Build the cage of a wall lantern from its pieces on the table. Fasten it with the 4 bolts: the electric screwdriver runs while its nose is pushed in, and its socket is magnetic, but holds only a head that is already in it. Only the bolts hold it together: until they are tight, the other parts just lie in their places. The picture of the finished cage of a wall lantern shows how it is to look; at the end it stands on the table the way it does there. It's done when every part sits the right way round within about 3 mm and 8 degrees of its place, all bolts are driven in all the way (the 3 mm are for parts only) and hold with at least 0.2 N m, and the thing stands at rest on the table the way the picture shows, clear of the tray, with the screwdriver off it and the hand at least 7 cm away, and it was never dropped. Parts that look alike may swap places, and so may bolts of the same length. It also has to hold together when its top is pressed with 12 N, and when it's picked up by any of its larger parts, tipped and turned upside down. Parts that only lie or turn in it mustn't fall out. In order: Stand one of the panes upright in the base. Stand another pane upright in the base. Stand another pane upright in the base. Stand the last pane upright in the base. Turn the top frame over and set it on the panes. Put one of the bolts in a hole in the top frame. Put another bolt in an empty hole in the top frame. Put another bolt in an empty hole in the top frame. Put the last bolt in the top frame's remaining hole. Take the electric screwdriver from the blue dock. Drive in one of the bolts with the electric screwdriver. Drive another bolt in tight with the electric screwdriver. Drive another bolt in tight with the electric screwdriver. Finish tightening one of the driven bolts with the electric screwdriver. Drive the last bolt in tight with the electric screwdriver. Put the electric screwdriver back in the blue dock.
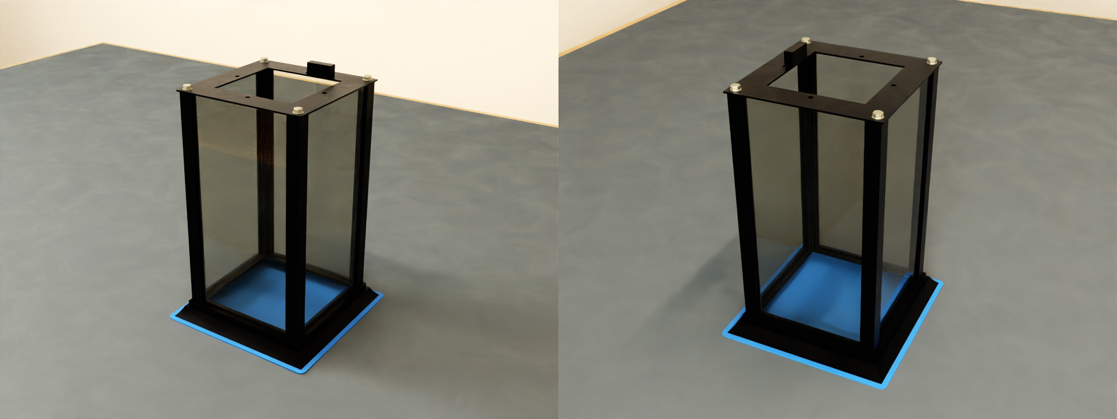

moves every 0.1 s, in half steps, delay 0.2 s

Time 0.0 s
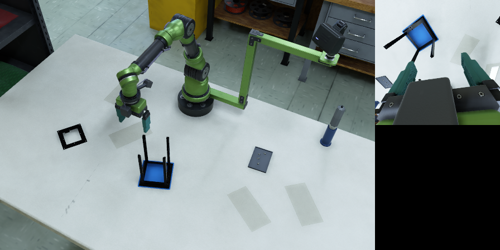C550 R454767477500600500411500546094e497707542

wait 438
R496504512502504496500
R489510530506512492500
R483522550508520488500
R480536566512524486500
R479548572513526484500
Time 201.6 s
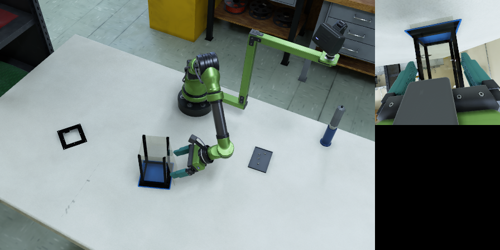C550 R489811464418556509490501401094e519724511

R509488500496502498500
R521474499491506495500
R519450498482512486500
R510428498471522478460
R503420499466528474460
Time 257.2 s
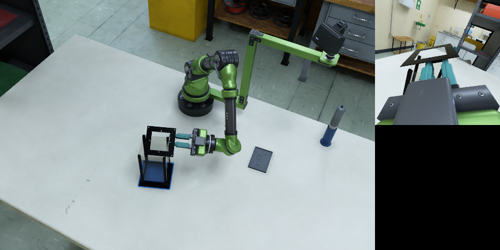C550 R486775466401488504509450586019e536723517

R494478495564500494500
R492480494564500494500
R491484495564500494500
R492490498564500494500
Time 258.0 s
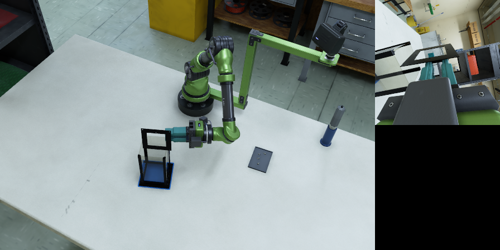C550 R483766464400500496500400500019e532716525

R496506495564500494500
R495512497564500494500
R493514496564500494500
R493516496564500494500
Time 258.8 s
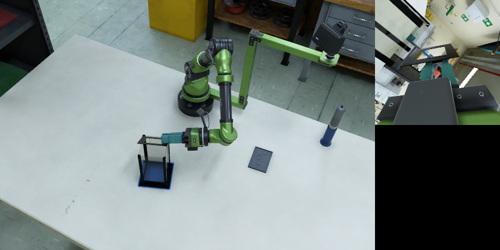C550 R480770463401512503491445417019e531717523

R496530498555500494500
R497532496541500494500
R499526497526500498500
R500518500
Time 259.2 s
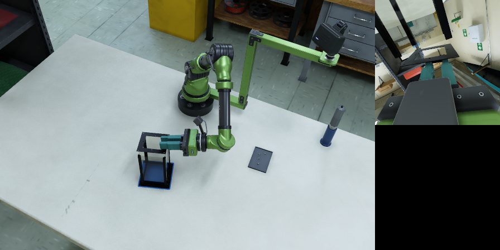C550 R479775463401514509489484402019e532720519

R500510500
hold
hold
hold
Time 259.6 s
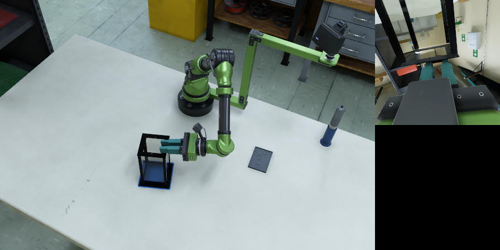C550 R478780463402514511489500401019e532723516

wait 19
R500502500502498501500
R500504500503498499500
R500504500
R500504500
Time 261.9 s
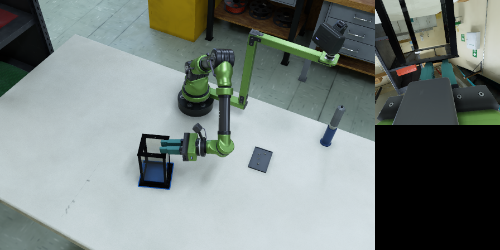C550 R478781463401514510490500401019e532723516

hold
R500502500
hold
hold
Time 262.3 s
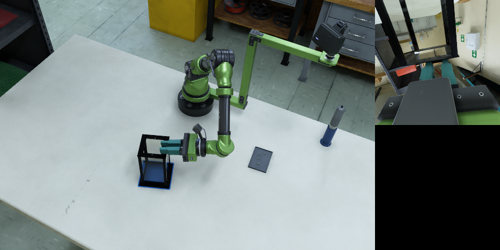C550 R478781462401514510490501401019e532723516

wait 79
R500500500500500500515
R500500500500500500510
hold
hold
hold
hold
R503494499
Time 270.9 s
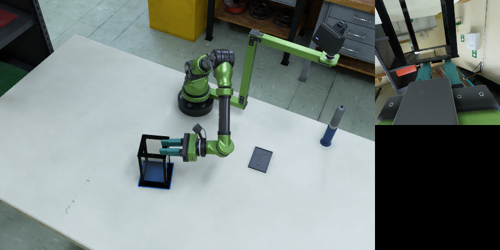C550 R478782463402514510490500401029e532723516

R507476499
R521464499498498495500
R551476501489496481500
R579496504482496468500
R592510509482496461500
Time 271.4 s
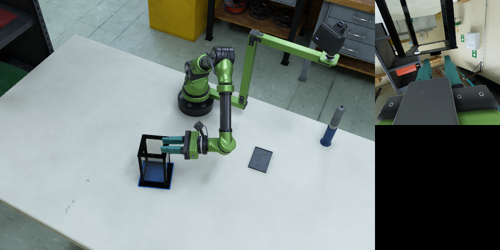C550 R480778462402515510490500401029e533721519

R598518510482496457491
R600524511482498457500
R601530514483500458500e487484520
R604532515484502456500e481488511
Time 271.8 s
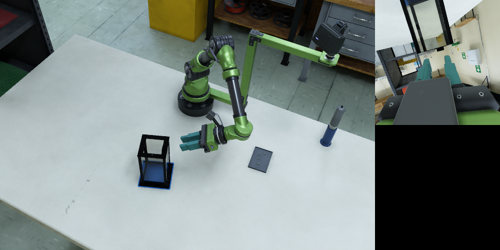C550 R500778464410543502492489401029e532715527

R605534518486504457491
R602540521490504459500
R597544525492504458500
R595548526492504458500
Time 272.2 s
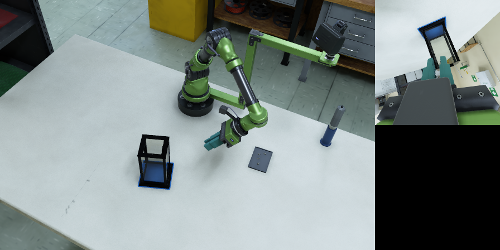C550 R523785467428569496486480403011e529712530

R593550525494504459500
R593554525498506461500
R595558526500506460500
R594558528500506460500
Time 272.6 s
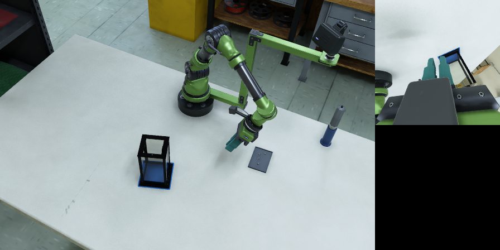C550 R544795473453588493477480405011e529711532

R590558531501506462500
R589562532503506463500
R584564530505508464500
R569566528506506471500
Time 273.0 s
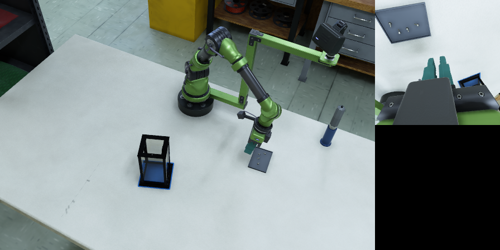C550 R565808479480598495467488406011e530713529

R551562524505504478500
R524554515502502487500
R504544505500500496500
R497532501
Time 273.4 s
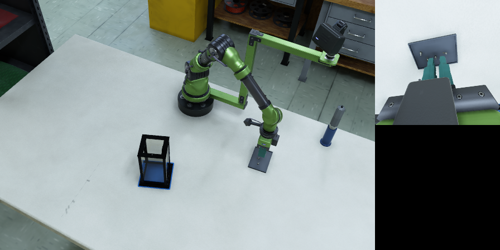C550 R579820484499600498462498408011e532717524

R498518499
R498508499
hold
hold
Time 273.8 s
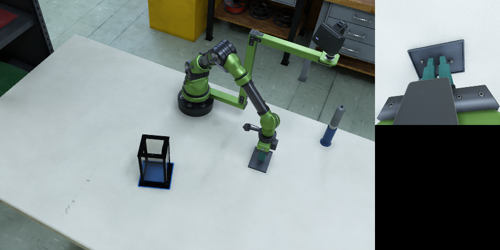C550 R581829486503600499461500408011e533720521

hold
hold
R500500500
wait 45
R498504499500504500500
R496508498500508500500
R496510498500506500500
R498508499500504500500
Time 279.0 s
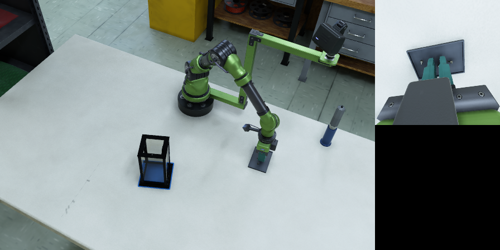C550 R581829485503600499460500408011e533720520

R500506500
R502504501
hold
R500502500
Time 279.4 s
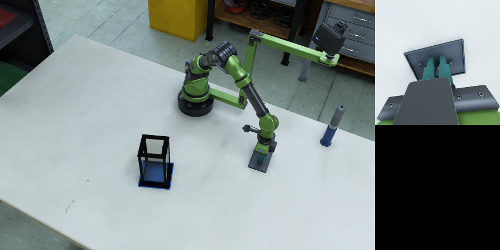C550 R580831485503600499457500410011e534720520

R500500500500500500497
hold
R500500500
R500500500500500500497
hold
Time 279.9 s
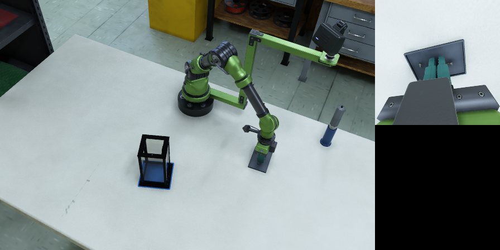C550 R581832485503600499457500410007e534721520

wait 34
R500484500
R498462499
R485446494498510504500
R467442485493524510500
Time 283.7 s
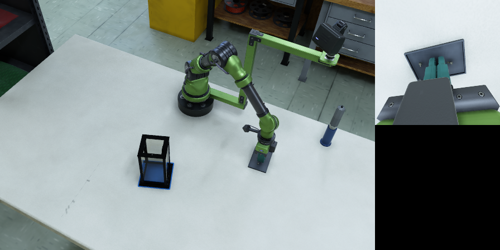C550 R581830485503600499457500410006e534720520

R447450477486536515500
R429460472481544519500
R423464470479546519500
R424464468477546518500
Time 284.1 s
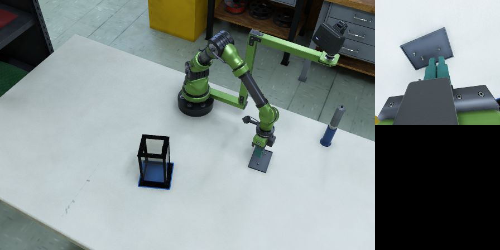C550 R576820483498600494446494416006e531714528

R425466471476548517500e486488518
R425466471474548516500
R424464472472546515500
R426460478469544516500e490490520
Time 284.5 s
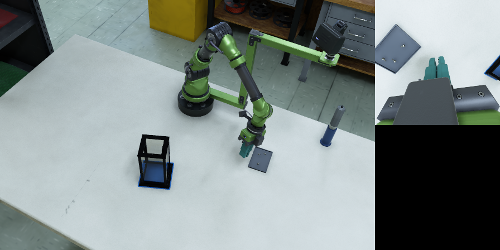C550 R557811476478596481421471447006e529710535

R426460478466542514500
R423462474465542511500
R423464474465542511500
R423464474463540510500
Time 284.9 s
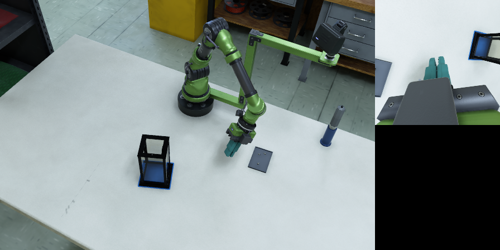C550 R540802470459586470413453485006e527708539

R422464476460538508500
R422462476458536508500
R423458474458534508500
R423454474455532508500
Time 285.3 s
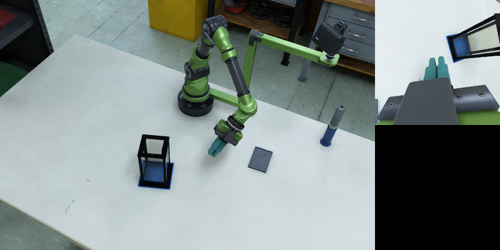C550 R523794465443573462418449525006e526706541

R422454476453532508500
R426458478453530508500
R424460481452526507500
R425460484450524506500
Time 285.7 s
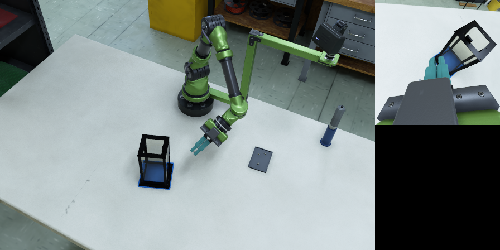C550 R506784459429555457432459561006e525706542

R427460485450522506500
R430462484452518507500
R446486488461514505500
R468516492477508502500e500512469
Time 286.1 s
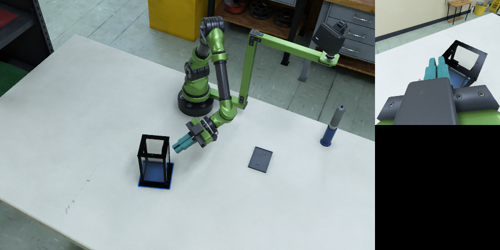C550 R489776455418534455447484583006e524707540

R487530495490502502500
R496530498497502501500
R500520500
R500510500
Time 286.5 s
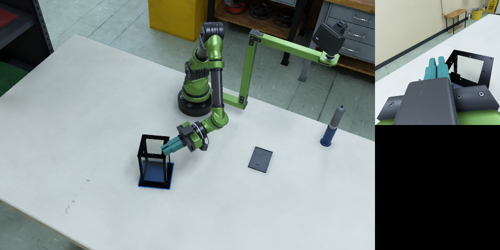C550 R481777453414523455453499588006e524709534

R500506500
hold
hold
hold
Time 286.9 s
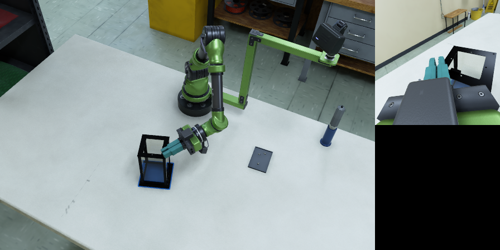C550 R481780453414523455454500589006e525710532

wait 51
R502502501
R503504499
hold
R500502500
R499504502
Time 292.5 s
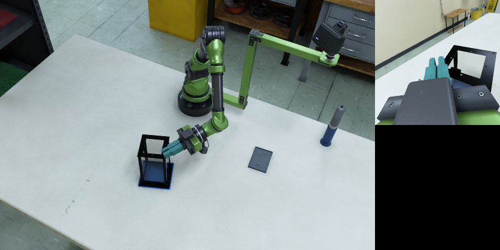C550 R481780453414523455454500589006e525710532

hold
R500502500
R500504500
hold
